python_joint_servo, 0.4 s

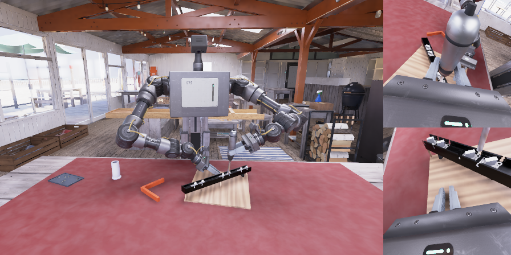R joints 52 25 -110 114 1 -32 -126, 350 64 21, 21 79 -58, 97 -26 0, 11. L joints 47 44 -53 107 -56 21 -129, 450 102 183, -12 -90 -42, -99 9 9, 35. Torso joints 742. Base. Camera 1359 -188 527, -96 11 -24, 11 99 0
right.servo_j([0.914, 0.429, -1.928, 1.981, 0.020, -0.558, -2.204])
right.gripper.move(0.011)
left.servo_j([0.825, 0.775, -0.928, 1.868, -0.986, 0.361, -2.246])
left.gripper.move(0.035)
torso.move(0.742)
base.move(0.000, 0.000, 0.000)

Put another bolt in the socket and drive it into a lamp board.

right.servo_j([0.914, 0.427, -1.930, 1.977, 0.014, -0.562, -2.201])
left.servo_j([0.825, 0.772, -0.931, 1.857, -0.985, 0.364, -2.255])
left.gripper.move(0.000)
